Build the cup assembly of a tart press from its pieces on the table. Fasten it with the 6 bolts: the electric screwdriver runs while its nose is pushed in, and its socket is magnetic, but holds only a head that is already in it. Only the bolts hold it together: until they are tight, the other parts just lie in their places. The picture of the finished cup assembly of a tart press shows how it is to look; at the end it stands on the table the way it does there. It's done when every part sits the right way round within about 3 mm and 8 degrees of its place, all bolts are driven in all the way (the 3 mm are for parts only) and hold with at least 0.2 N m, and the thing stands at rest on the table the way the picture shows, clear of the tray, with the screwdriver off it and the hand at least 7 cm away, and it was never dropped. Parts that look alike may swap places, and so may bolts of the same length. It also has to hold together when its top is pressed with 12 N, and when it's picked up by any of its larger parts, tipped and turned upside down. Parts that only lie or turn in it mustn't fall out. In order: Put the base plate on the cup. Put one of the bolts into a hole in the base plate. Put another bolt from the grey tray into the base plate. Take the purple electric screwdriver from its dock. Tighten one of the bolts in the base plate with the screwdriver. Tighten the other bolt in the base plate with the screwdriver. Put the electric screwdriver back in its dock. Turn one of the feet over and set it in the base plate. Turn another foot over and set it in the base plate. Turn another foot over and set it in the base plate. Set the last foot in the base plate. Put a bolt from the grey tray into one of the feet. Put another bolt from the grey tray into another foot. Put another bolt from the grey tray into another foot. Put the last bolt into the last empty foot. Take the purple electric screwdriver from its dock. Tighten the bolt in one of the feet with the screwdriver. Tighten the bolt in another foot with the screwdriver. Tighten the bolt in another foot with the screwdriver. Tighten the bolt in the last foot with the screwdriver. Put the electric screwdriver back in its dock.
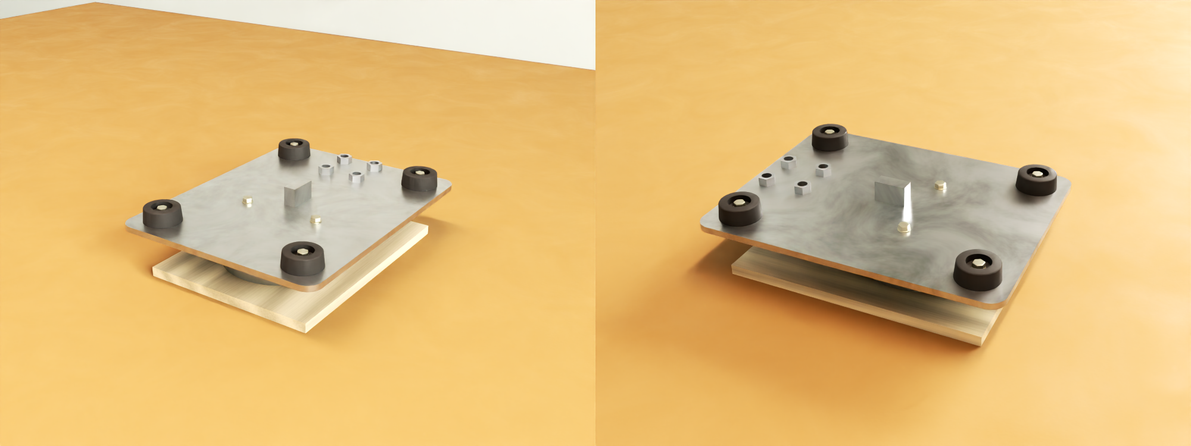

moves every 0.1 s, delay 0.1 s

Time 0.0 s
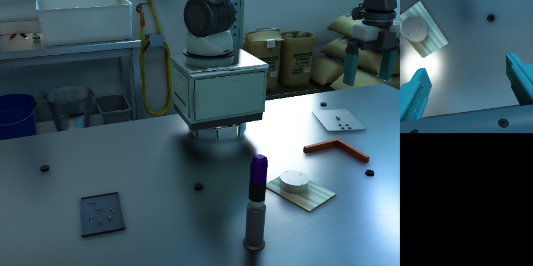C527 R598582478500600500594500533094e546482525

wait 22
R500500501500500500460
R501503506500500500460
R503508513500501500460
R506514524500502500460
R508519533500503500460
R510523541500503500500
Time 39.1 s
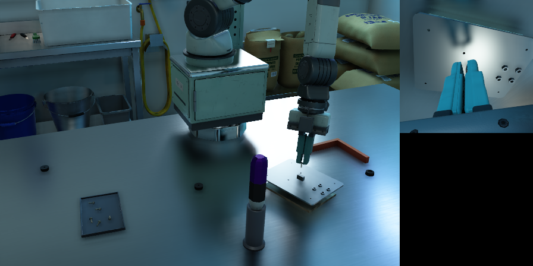C527 R565636474490597479590499456006e569503519

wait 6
R501502501
R502507505
R503512509
R503513508
R502512505
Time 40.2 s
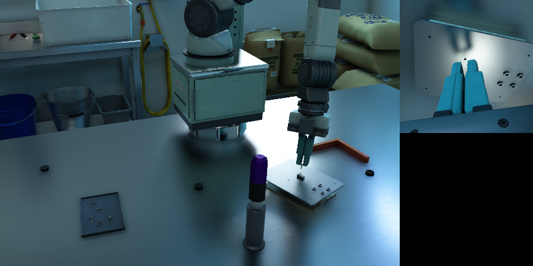C527 R565639477490597479590500456006e571506518

hold
hold
hold
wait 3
R500501500
hold
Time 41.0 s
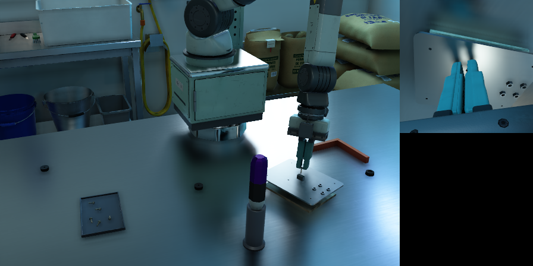C527 R566641477490597479590499456006e571507517

R500502500
hold
R500502500
hold
R500502500
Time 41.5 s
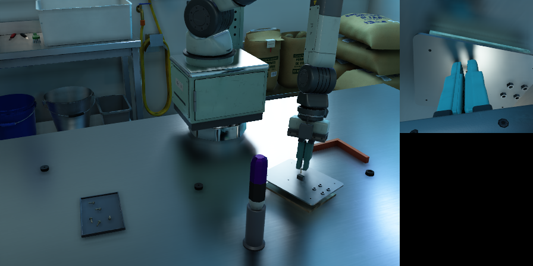C527 R566642477490597479590500456006e571508517

hold
hold
R500501500
hold
R500501500
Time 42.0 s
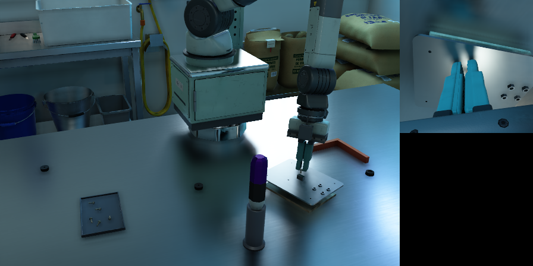C527 R566643477490597479590500456006e571508516

R500501500
hold
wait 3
R500500500500500500514
R500500500500500500513
hold
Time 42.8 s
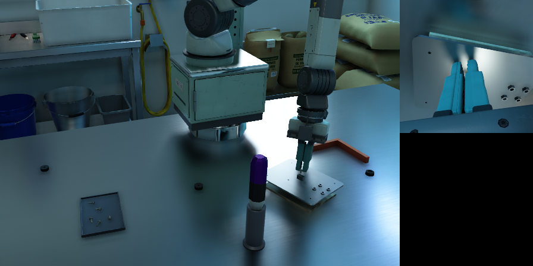C527 R566643477490597479590499456007e571509516

hold
hold
hold
hold
hold
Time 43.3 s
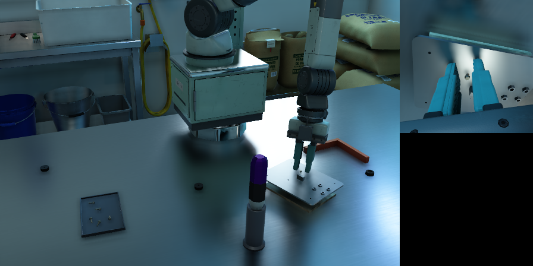C527 R566643477490597479590500456019e571509516

hold
hold
hold
hold
hold
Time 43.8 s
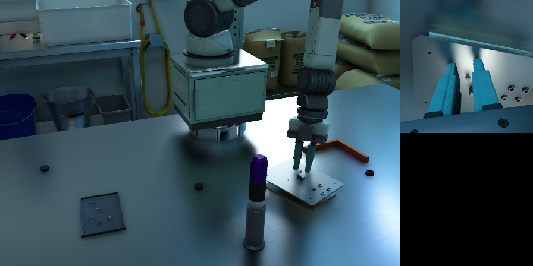C527 R566643477490597479590500456019e571509516

hold
hold
hold
hold
hold
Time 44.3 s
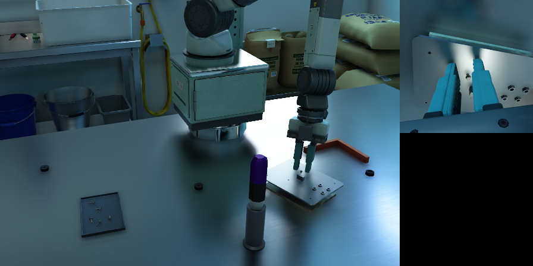C527 R566643477490597479590500456019e571509516

hold
hold
hold
hold
hold
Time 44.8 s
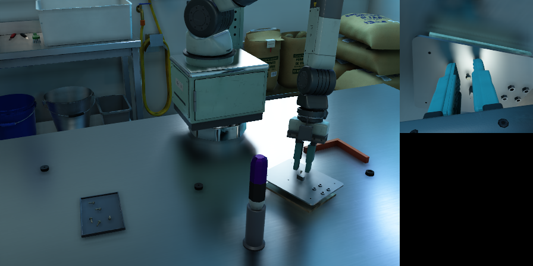C527 R566643477490597479590500456019e571509516

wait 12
R500499500
R500496500
R499492500500499500500
R497490499501498500500
R493489498503496499505
R484488495506492498500
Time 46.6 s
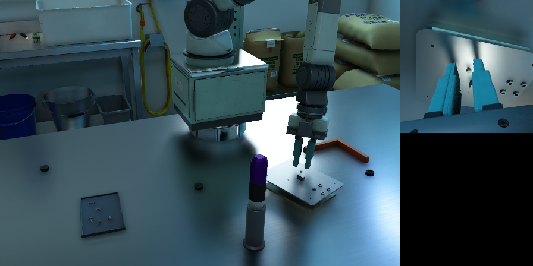C527 R564639477491598481591500459019e568505516

R474486493509487497500
R463489491512483496500
R456494490515480496500
R450498489516479498500
R448499488516479499500
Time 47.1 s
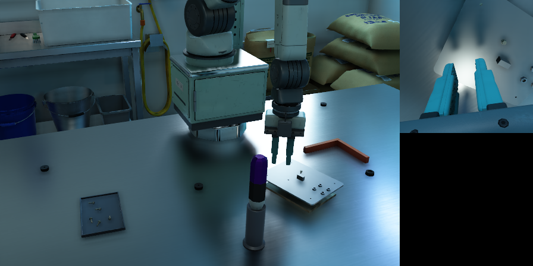C527 R545635473500600501599500487024e539498497

R448500488516479500500
R448499488516479501500
R447499488516479502500
R447500488515479503500
R448500487515479505500
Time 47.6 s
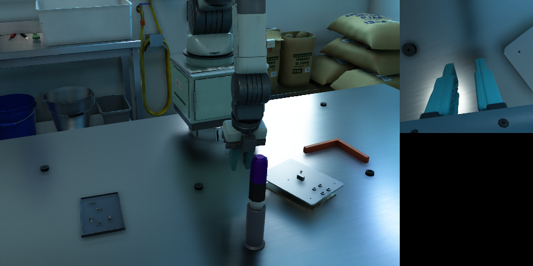C527 R518634467493596527597500525024e519504486

R447499486515479506500
R447499487514480507500
R445499487513480508500
R444498487512479509500
R443497488512479510500
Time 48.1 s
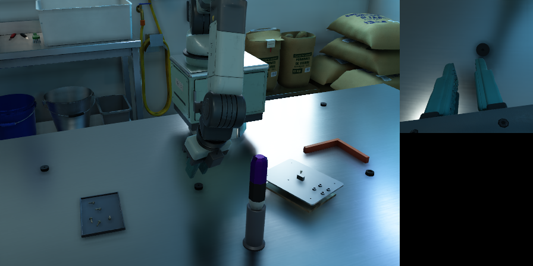C527 R490634461469585544581499559024e514515479

R444497488511478511500
R443498488511478512500
R445501487509478513500
R445506488508478514500
R446512487508477515500
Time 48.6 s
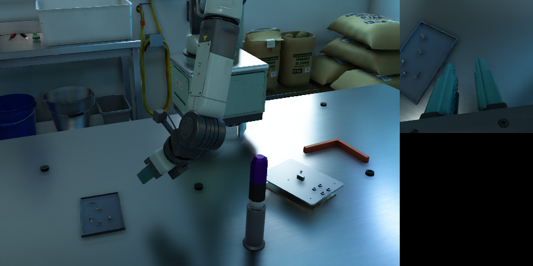C527 R461633455437566540553500585024e514527474

R449517487507477516500
R456520487505479515500
R465521490503482512500
R476518493501487509500
R485513495500491506500
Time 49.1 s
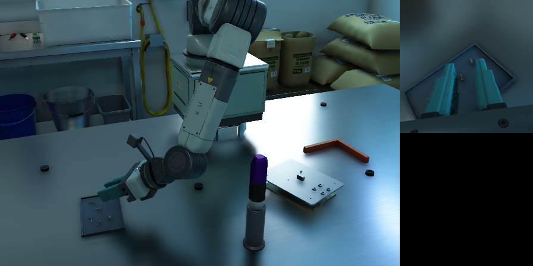C527 R439642450414546521524499597024e520547469

R494507497
hold
hold
hold
hold
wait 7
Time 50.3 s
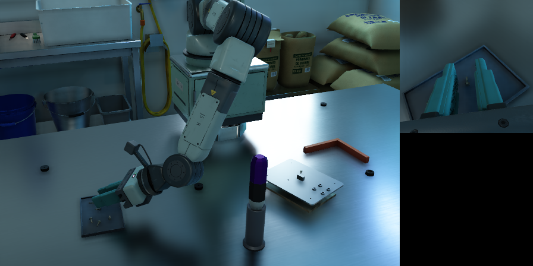C527 R438644449412544518520500598024e522550469

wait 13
R500500500500500500487
R499502499500498500500
R497506498500496500500
R497510498500496500500
R498512498500497500500
R499509499
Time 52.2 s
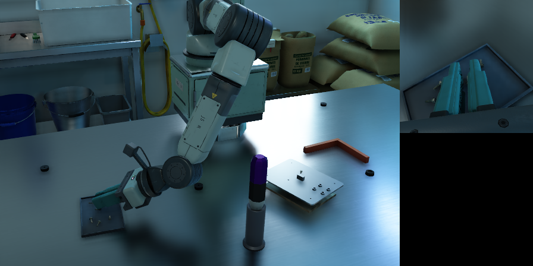C527 R437647449411544514515500599011e523553469

hold
hold
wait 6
R500501500
hold
R500502500
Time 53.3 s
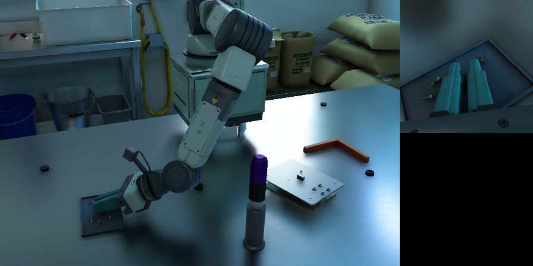C527 R437649449411544513515500599011e523554469

R500502500500500500489
hold
hold
hold
R500501500
